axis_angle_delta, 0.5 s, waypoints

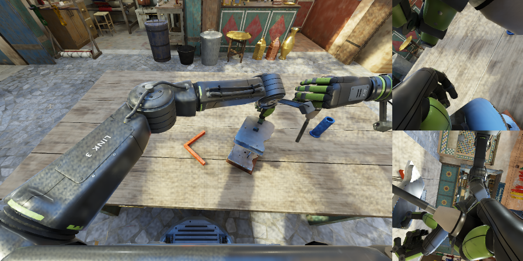R 453 -319 291, 69 55 -47, -54 82 16, 0, tips 15 42 123, 21 49 125, 4 45 122, -12 47 122, -28 51 109. L 497 -272 155, 4 -2 -100, -81 59 -4, 11, tips 17 -29 106, 18 -66 108, 6 -43 74, -10 -40 66, -22 -40 59. Base. Head 0 50. Camera 97 -4 556, 64 0 -77, 0 -100 0

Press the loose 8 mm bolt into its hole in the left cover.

right position: 0.0 0.0 0.0; rotation: -0.94 0.30 0.15 0.5; thumb: 0.9 2.4 -1.1; index: -0.3 -2.7 -1.6; middle: 0.1 0.0 0.0; ring: 0.0 0.1 0.0; little: 0.1 -0.1 0.0
left position: 0.5 0.2 0.0; rotation: -0.52 -0.78 0.35 0.3; gripper: 0.7; thumb: -0.3 -0.3 -0.1; index: 0.0 0.0 0.0; middle: 0.0 0.0 -0.1; ring: 0.0 0.0 0.0; little: 0.0 0.0 -0.1
base: 0.0 0.0 0.0
